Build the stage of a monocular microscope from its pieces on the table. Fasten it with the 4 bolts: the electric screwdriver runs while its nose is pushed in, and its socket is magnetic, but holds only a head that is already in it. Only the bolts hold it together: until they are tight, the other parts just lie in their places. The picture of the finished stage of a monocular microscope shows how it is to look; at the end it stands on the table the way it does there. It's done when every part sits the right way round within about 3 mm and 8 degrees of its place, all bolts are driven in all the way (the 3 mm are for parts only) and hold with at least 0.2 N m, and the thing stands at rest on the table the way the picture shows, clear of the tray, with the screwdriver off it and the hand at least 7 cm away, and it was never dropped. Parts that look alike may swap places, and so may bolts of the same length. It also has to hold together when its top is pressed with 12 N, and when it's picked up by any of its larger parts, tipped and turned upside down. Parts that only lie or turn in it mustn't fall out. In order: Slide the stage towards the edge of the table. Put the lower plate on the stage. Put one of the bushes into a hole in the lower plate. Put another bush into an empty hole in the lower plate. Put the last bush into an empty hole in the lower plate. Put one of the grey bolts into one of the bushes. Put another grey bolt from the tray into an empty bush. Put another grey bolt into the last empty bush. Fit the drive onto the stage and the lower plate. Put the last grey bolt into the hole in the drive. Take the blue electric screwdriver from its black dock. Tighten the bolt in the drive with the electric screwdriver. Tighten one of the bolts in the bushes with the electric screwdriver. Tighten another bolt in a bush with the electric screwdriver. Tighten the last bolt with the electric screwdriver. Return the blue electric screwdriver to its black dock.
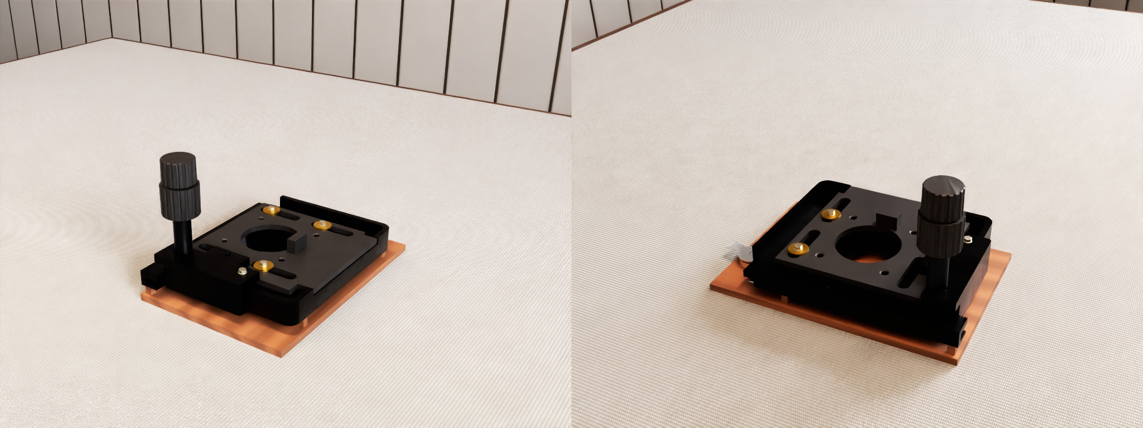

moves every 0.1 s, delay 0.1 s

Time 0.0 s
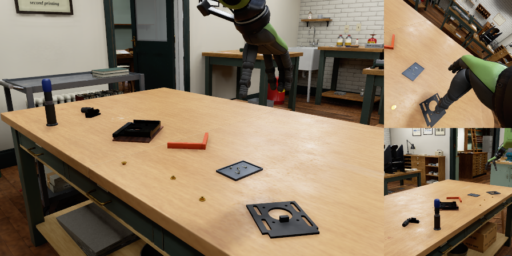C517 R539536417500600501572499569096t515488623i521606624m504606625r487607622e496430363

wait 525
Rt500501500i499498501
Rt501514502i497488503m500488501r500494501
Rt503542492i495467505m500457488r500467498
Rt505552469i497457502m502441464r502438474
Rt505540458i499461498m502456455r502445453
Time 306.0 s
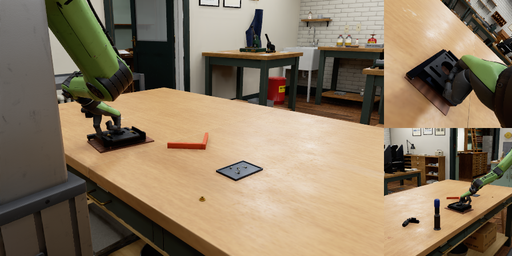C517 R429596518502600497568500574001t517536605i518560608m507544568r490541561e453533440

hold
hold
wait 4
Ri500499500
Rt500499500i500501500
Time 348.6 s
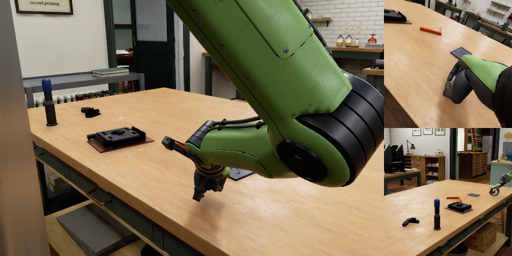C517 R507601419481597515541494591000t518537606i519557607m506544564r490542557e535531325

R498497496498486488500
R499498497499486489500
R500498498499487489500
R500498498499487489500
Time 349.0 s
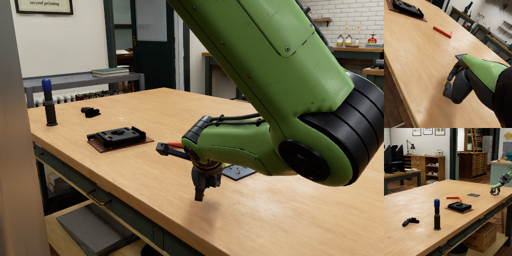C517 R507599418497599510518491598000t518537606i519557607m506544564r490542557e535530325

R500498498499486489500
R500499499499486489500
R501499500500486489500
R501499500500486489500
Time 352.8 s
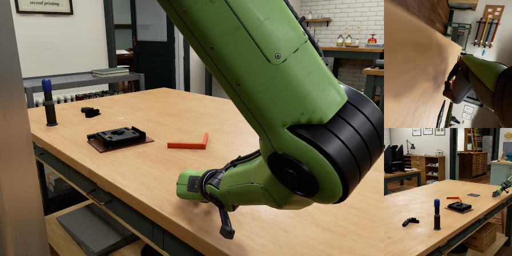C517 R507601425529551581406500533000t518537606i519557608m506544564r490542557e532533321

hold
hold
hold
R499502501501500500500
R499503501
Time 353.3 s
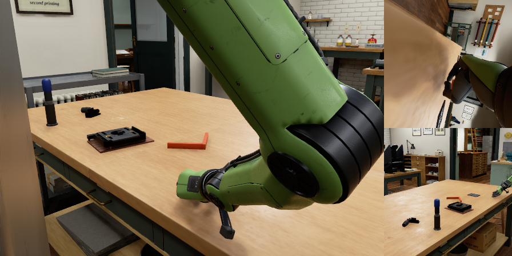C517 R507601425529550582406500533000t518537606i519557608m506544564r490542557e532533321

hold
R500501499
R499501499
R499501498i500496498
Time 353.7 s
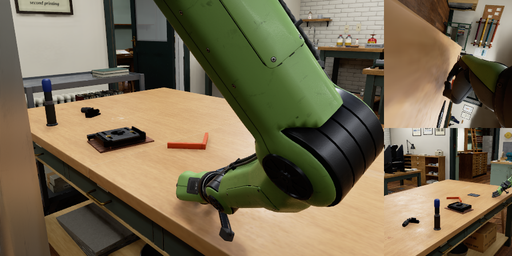C517 R507602425529550582406500533000t518537606i519557608m506544564r490542557e531533321

Rt500504499
R500501498
hold
R499501498i501496497
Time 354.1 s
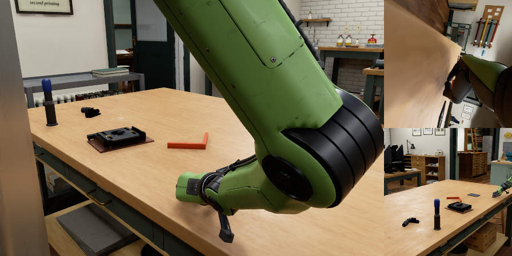C517 R507602424529550582406500533000t517537606i518557608m506544564r490542557e531533321

R499501498
R499500498
R500500498
R500500498500500500500
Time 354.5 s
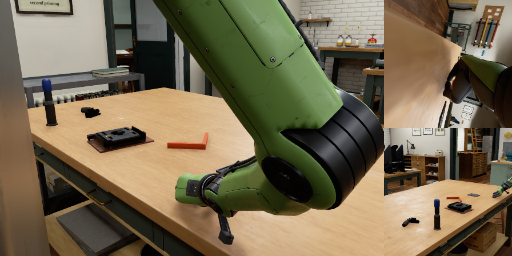C517 R506602424528550582406500533000t517537607i519556607m506544564r490542557e531533320

R500500498i501497499
Rt500502499i500499500
R499499499500500500500t500499500i499500500
Rt500498500i499502500
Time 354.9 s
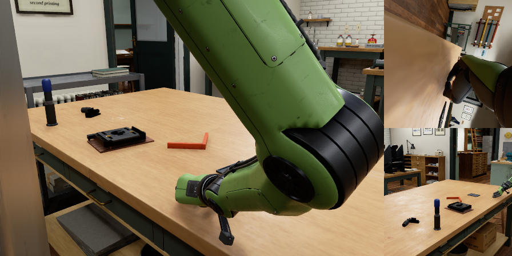C517 R506602423528550582405500533000t517537607i519556607m506544564r490542557e531533320

Rt500496500i500503499
Rt500497500i500504500m500500502r500499502
Rt500499500i500501500m500499506r500499505
Rt500495500i499506501m500500506r500499505
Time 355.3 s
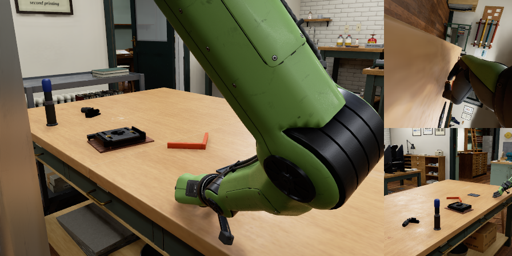C517 R506602423528550582405500533003t517534607i519560607m506544566r490541559e531533320

Rt500497501i499503501m500500506r500499505
R500499500t500494500i499506500m500500502r500499504
R500498500500499500500m500500502
R500496500m500500502r500500502
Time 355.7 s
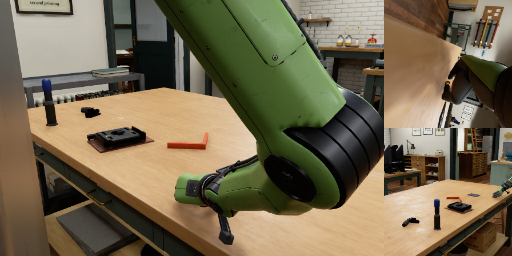C517 R506602423528550582405500532012t517528607i517566607m506544572r490540565e531533320

R500494500500499500500m500500503
R500492500500498500500
R501492500
R501494500500499500500
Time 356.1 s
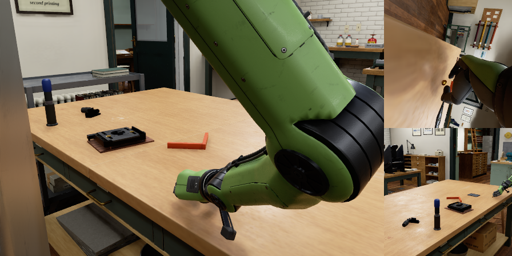C517 R506599423526550582405500530013t517527607i517566607m507544574r490540566e534531320

hold
hold
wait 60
Rt500505500i500495500
hold
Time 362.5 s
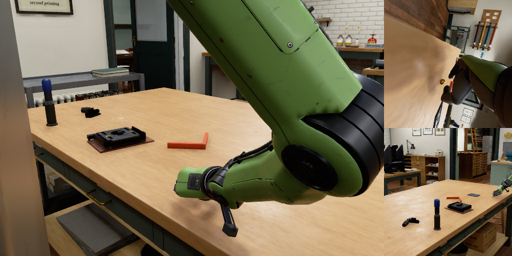C517 R507598423526550582405500530012t517528607i517566608m507544574r490540566e535530320

R502499502
R508499507t500502500i500495500
R510501510500501500500i500495500
R507503509500502500500t500502500
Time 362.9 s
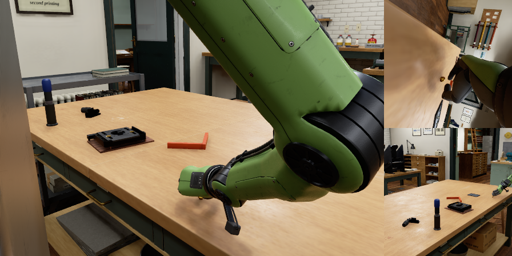C517 R509598425526550582405500531004t517533607i518559608m507544574r490540566e535530322

R502504506500502500500t500503500i500497500
R500506502500502500500t500503500
R499506499t500503500i500499500
R499503497t500500499i500498499
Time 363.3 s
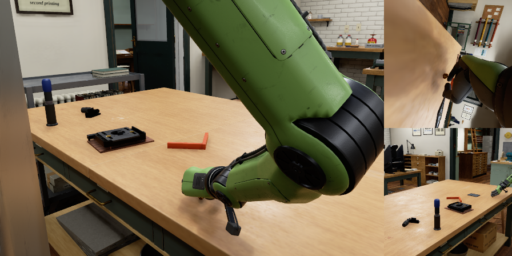C517 R510601426529550582406500533000t517536607i518557608m507544574r490540566e533532323

R499501495500499500500t501502498i501496498m500500497r500500498
R499500495r500500497
R498499495500499500500t500502499m500500497
R498499495500499500500t499501501i499503501m500500502r500500502
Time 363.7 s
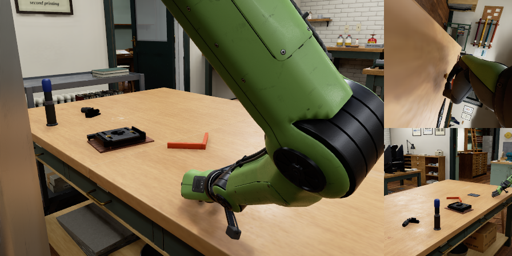C517 R509601425527550582405500532000t518537605i519553606m507544571r490540563e533531321

R499499495500499500500
R499499496500499500500t500500501
R499497497500499500500i500501501
R500494498500498499500
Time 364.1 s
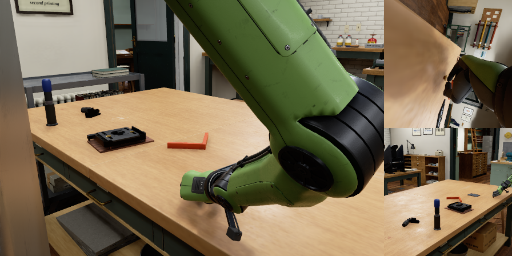C517 R509600423526550582405500530000t517538606i519556608m507544574r490540566e534530320

R500493498500498499500
hold
hold
hold
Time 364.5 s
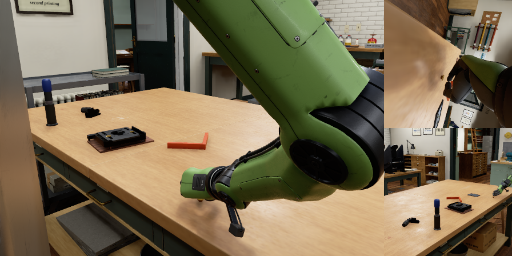C517 R509598423525550583404501528000t517538606i519556608m507544574r490540566e536529320

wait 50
R500499500
R500497500500499500500
R500495501499500501500t500492500i499508500
R500494502496503503500t500489501i499510500
R501495503492506505500i499509500
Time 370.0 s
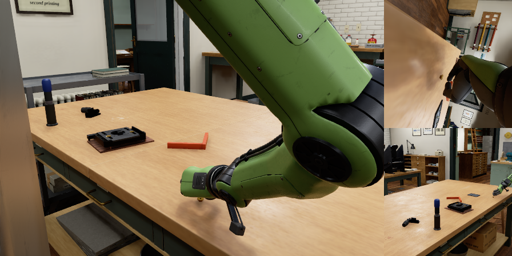C517 R509597423525553581404499530006t517532606i518563608m507544574r490540566e538527321

R501497503490510506500t500496500
R500498503489512506500
R498498502490513507500
R497498501491514507500
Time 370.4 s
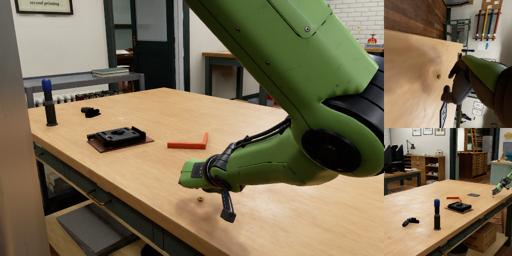C517 R509596424532567568411496545013t518528606i518567608m507544574r490540566e539526322

R497499501491514508500
R498499500492515508500
R498499500492515508500
R498499500493515508500
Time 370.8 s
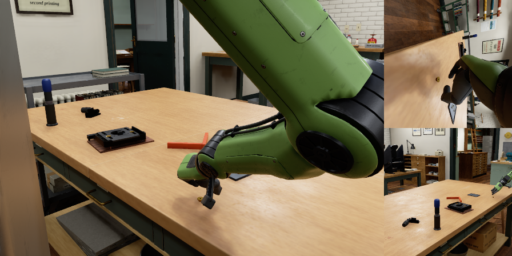C517 R509597423536577553422494562013t518528606i518567608m507544574r490540566e538528323

R498499500494515508500
R498500500494515508500
R499500500495515508500
R500500500495515508500
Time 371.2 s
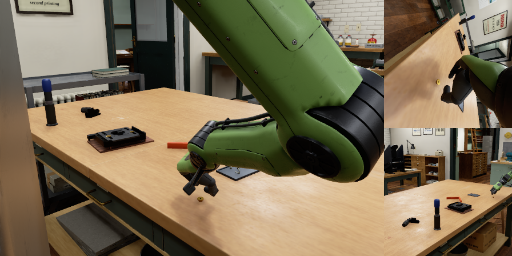C517 R508597423536586537438492578013t518528606i518567608m507544574r490540566e536530325

R500500501496515509500
R500501501496516509500
R501502501496516508500
R501502501496516508500
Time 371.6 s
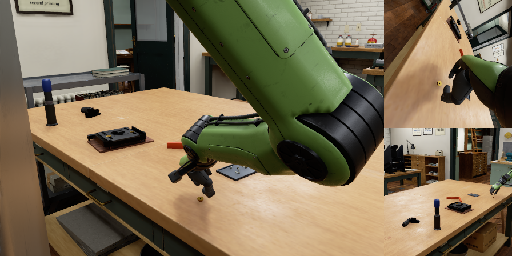C517 R508597422531592523459491591013t518528606i518567608m507544574r490540566e534531326

R502502500497516508500
R502501500497516509500
R502501501498516508500
R502502501498516508500
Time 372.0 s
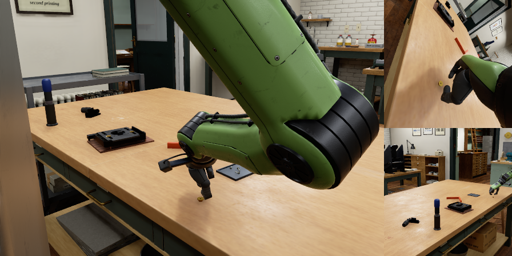C517 R509598422523596512483492598013t518528606i518567608m507544574r490540566e533533328

R502502501498516508500
R503502501498516508500
R503502500499516508500
R502503499499516508500
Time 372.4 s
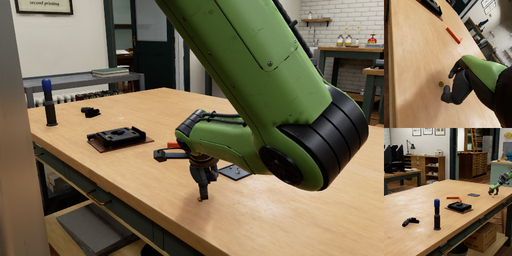C517 R510600422514599505507494600013t518528606i518567608m507544574r490540566e531534329

R501503499498516507500
R501502498499515507500
R500502498499513506500
R500501498499510504500
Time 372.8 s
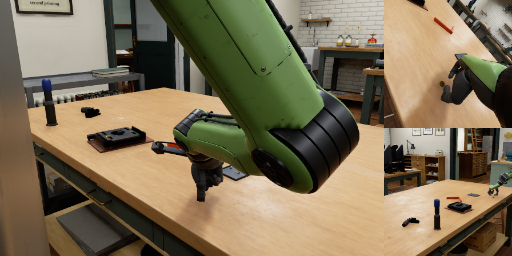C517 R510601421503600502530497595013t518528606i518567608m507544574r490540566e530535330

R499500499499506502500
R499500499500503501500
hold
hold
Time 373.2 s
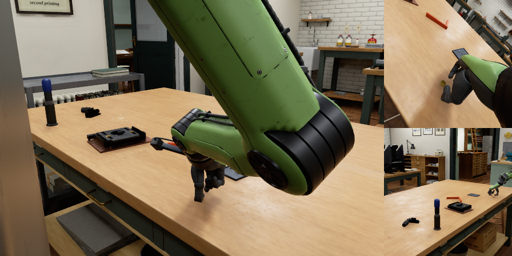C517 R509601420500600501538499593013t518528606i518567608m507544574r490540566e529535330

R501500500500500500500
hold
R500500500
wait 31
R499501500
R498502500500499500500
R498503501
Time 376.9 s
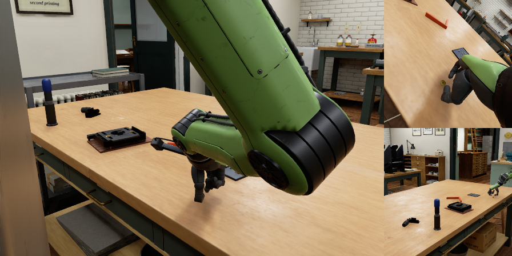C517 R509602420500600501537500593013t518528606i518567608m507544574r490540566e529536330

R497504501500498500500
R497504501500498500500
R497504501500498500500
R497504500500498500500
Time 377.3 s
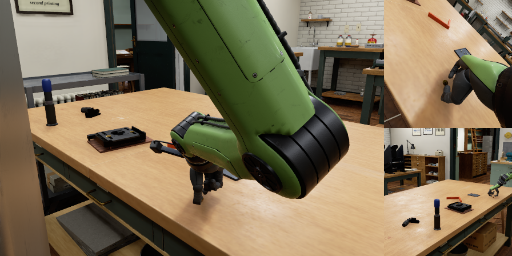C517 R508603421500600500535500594013t518528606i518567608m507544574r490540566e527537330

R497504500500498500500
R498503500
R499502500
R500502500
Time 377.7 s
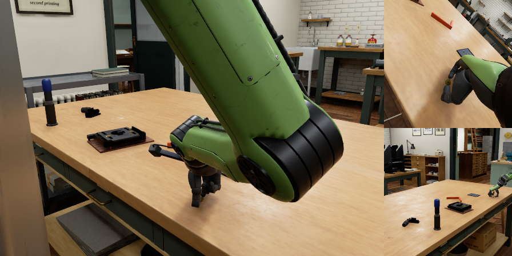C517 R507605421500600500533500594013t518528606i518567608m507544574r490540566e526537330

R500502500500499500500
hold
R500502500
hold
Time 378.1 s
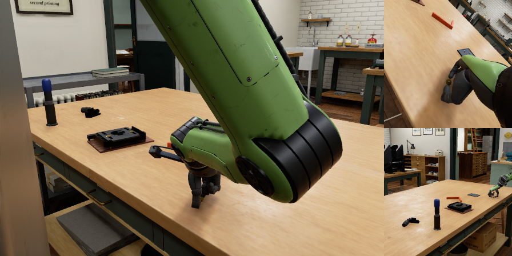C517 R507606421500600501532500595012t517528606i517566607m507544574r490540566e526538330

hold
R499502500i499500500
hold
R500500500i499500501
Rt500499500
hold
hold
hold
Ri499501501
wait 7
Ri499502501
hold
hold
hold
Rt500501500i500499500
R500500499t500502499i500498499m500500498r500500498
R500499499m500500497r500500497
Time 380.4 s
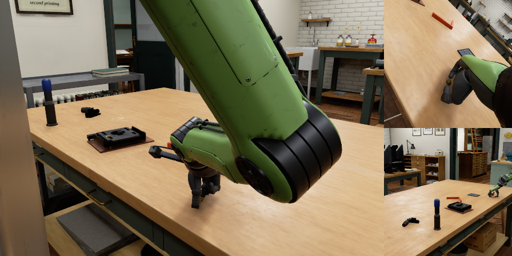C517 R507605421500600500532500595012t517528606i517566608m507544574r490540566e526537330

R500498499500501500500t500502500i500498500m500500497
R500498500i500498500m500500497r500500497
Rm500500497
Rt500502500r500501498
